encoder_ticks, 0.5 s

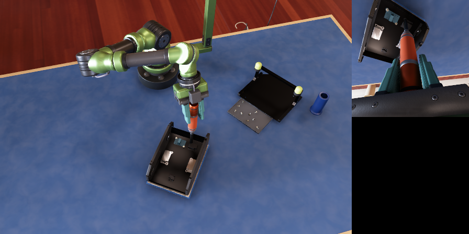R joints 60 75 118 122 -119 115 24, 374 37 193, 36 5 -93, -10 100 1, 34. Camera 962 -178 1086, -55 15 -82, 26 97 0
2727,2903,3387,3440,699,3354,2316,34

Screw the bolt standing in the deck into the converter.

2729,2902,3390,3442,702,3355,2316,0
